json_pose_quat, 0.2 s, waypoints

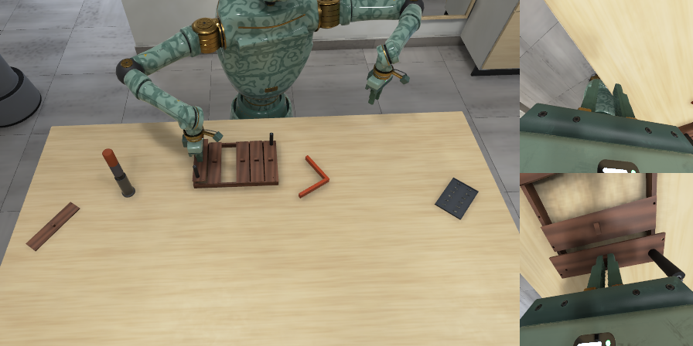R 464 -374 63, 0 0 -100, 97 -25 0, 7. L 432 330 122, 0 0 -100, 50 -87 0, 26. Base. Camera 1363 -399 1190, -55 16 -82, 29 96 -1
{"right": {"position": [0.464, -0.374, 0.063], "rotation": [0.001, -0.792, -0.611, -0.001], "gripper": 0.007}, "left": {"position": [0.432, 0.330, 0.122], "rotation": [0.001, 0.966, 0.258, 0.001], "gripper": 0.026}, "base": [0.000, 0.000, 0.000]}

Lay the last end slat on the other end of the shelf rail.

{"right": {"position": [0.463, -0.374, 0.058], "gripper": 0.000}}
